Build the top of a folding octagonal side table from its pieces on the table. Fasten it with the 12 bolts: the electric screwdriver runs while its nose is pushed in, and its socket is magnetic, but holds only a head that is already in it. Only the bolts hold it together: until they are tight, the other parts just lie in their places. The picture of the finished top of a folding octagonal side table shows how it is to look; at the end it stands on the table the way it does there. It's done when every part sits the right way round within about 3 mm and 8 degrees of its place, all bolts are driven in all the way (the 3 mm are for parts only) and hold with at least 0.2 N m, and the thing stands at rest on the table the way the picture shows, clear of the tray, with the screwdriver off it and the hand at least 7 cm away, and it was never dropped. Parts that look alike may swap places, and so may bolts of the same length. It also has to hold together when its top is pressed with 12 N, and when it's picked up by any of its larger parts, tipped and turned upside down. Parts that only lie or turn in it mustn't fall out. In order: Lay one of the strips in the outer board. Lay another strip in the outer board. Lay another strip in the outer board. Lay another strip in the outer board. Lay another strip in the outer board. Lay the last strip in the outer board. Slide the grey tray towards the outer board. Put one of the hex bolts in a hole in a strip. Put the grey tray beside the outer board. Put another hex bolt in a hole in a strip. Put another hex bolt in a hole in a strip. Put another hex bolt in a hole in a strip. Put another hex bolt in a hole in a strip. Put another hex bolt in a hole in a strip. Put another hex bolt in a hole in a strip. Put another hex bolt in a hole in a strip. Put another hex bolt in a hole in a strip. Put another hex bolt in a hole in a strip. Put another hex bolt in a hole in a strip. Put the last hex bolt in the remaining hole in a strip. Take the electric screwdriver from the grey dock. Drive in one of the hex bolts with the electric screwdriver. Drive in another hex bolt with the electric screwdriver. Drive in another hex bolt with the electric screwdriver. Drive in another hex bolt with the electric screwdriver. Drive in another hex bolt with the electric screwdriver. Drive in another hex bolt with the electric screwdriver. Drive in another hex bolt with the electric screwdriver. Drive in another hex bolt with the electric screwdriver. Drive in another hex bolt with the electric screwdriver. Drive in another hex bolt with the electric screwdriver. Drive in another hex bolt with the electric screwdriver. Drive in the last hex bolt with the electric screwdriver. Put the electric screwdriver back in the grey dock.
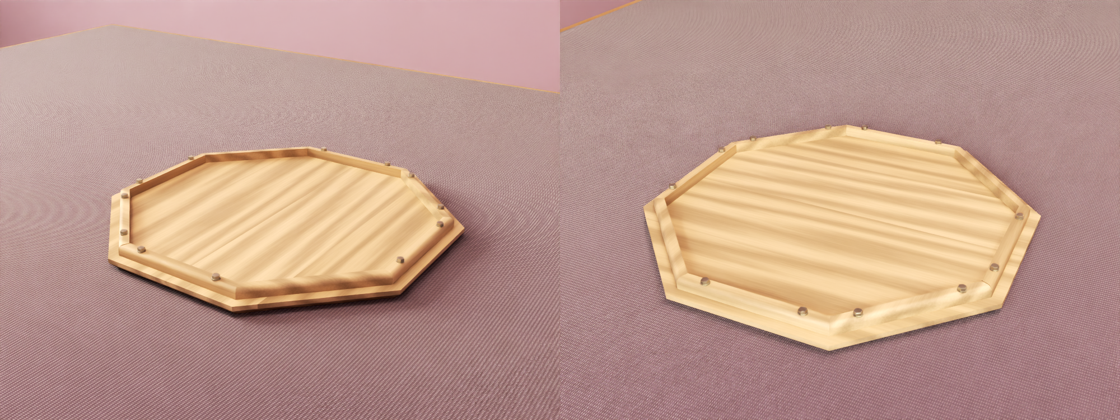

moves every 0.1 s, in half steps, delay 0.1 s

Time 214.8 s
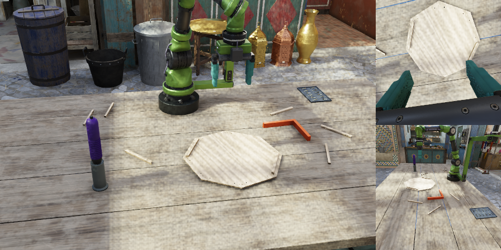C530 R534622534500600501599499515094e502561605

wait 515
R496502501
R486506498500496500500
R471514499500492500500
R453524500500486500500
R437532498500482500460
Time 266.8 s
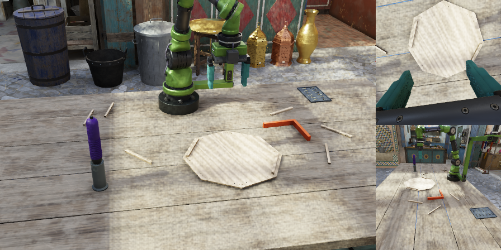C530 R530624534501600501598499519094e501561605

R425540498500478500460
R417546500500476500460
R415550500500474500500
R417552500500476500500
R421554501500476502460
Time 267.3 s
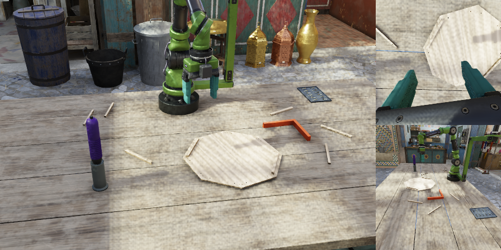C530 R508636533501600500591499540071e496560608

R423554501500476502462
R423556499500478500500
R422558497500478500500
R425560498500478500500
R423562499500478500500
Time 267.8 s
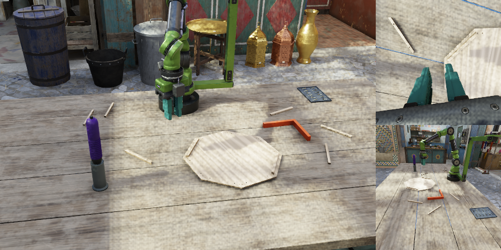C530 R487651533501600501581499559026e492561604

R423564499500478500500
R427566498498478502500
R429566498498478502500
R431564497500480500500
R441562498500484500500
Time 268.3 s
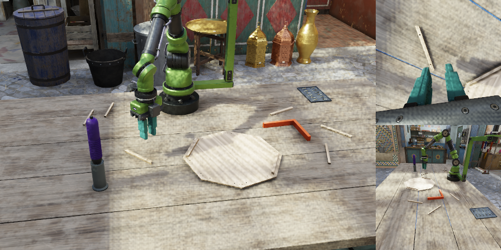C530 R467669532500600500567499575026e486565593

R455556497500488500500
R471548499498492500500
R486538500
R496526501
R500516500
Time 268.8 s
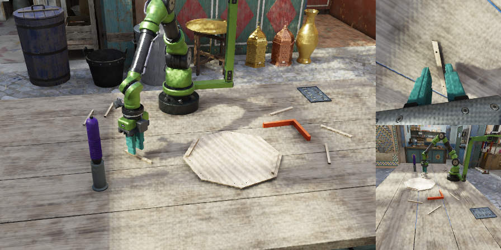C530 R458683532501600500560500580026e479571585

hold
hold
hold
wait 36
R500502500
R504506499
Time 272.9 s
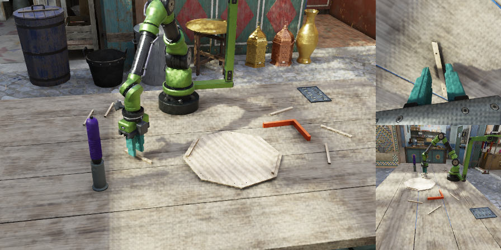C530 R458684532500600500560500580026e479572584

R510510498
R510512498
R508514497
R504512497
R502508498500500502500
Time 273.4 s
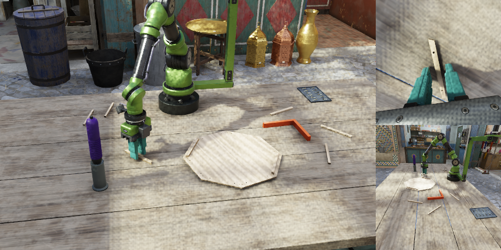C530 R460687532500600500560500580026e479573582

R500506500
R500506500
hold
hold
R500500500500500500474
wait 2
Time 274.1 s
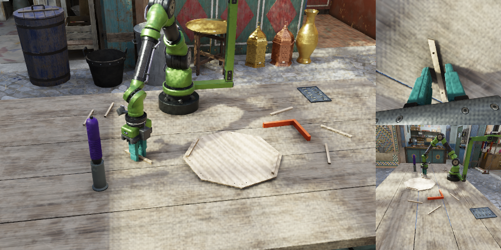C530 R460688531499600500561500580026e479574581

hold
hold
hold
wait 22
R500490500
R500476500
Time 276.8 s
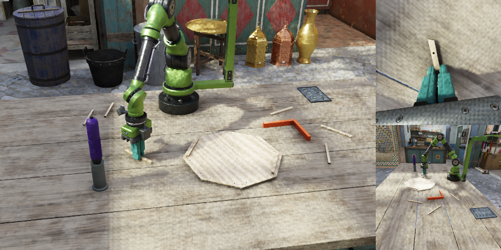C530 R460688531499600500561500580008e480574581

R508462499500502500500
R521450492500506500500
R540452485502512500500
R562464480502518500500
R579476473500522500500
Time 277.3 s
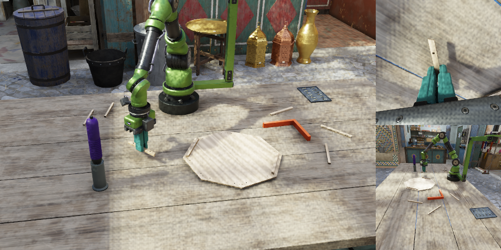C530 R465678530500600501564500577008e483570586

R592484469500526500500
R600490467500528498500
R600498467500528498500
R594506468500528500500
R586510469500526500500
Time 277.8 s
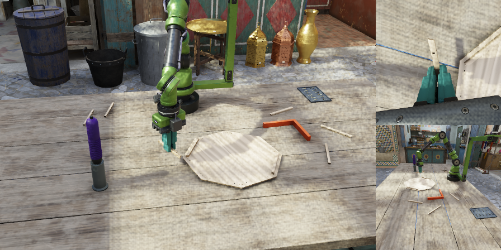C530 R489674522500600501581500559008e494571584

R568516472500520498500
R549524480500514498500
R529528489500508500500
R512526496
R504520497
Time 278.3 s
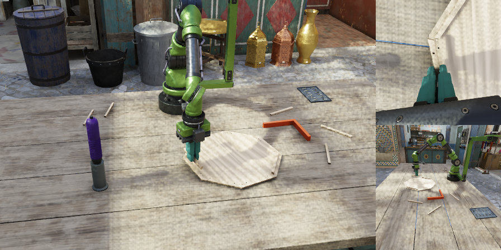C530 R506679516500600502589499545008e502576578

R500514500
R500508500
hold
hold
hold
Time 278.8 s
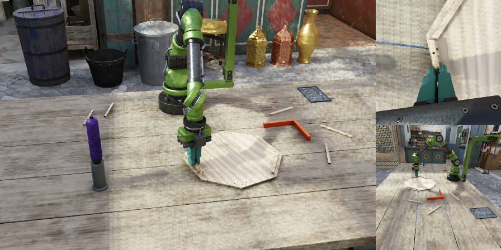C530 R506683515500600501589500545008e503577576

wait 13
R500502500
R500506500
R502508502
R504508501
R504508501
R504506501
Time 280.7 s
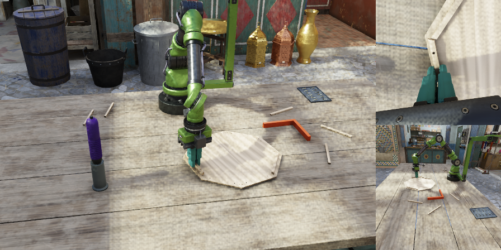C530 R507684516500600501589499545008e503578576

R503506504
hold
R500504500
R502504500
R502504500
